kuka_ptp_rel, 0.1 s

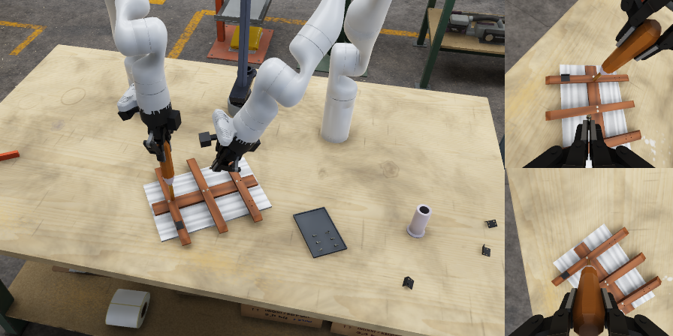R joints 28 26 -3 89 1 64 -123, 471 -90 222, 1 2 -100, -100 5 -1, 30. L joints -6 31 -34 99 -14 45 45, 472 54 201, -3 -47 -88, -85 -45 27, 2. Camera 1254 307 1014, -69 -15 -71, -21 98 0

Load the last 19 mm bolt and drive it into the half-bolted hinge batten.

R: PTP_REL {A1 -0.05, A2 0.02, A3 0.01, A4 0.08, A5 0.00, A6 -0.11, A7 0.05}
R: GRIP(0.0)
L: PTP_REL {A1 -1.10, A2 2.96, A3 -1.89, A4 1.13, A5 1.50, A6 -3.30, A7 5.60}
L: GRIP(0.0)
